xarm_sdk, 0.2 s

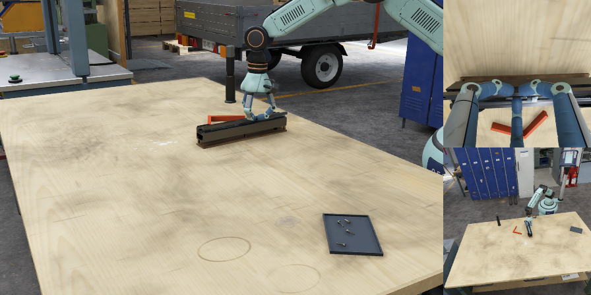R 433 -399 61, 5 0 -100, 89 -45 4, 13, tips 0 -15 132, 11 5 132, -15 8 133. Base. Camera 1168 827 489, -42 -84 -34, -89 45 -1
arm.set_servo_cartesian([433.2, -399.2, 61.1, 177.5, -1.3, 63.6])
arm.set_gripper_position(78)
arm.move_thumb(0.0, -14.5, 132.2)
arm.move_index(11.3, 5.0, 131.6)
arm.move_middle(-14.7, 7.9, 133.3)
base.move(0.0, 0.0, 0.0)

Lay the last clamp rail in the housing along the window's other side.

arm.set_servo_cartesian([433.2, -399.2, 57.1, 177.5, -1.3, 63.6])
arm.set_gripper_position(1)
arm.move_thumb(0.0, -12.3, 131.2)
arm.move_index(9.3, 5.2, 130.6)
arm.move_middle(-9.4, 4.2, 130.0)
base.move(0.0, 0.1, 0.0)
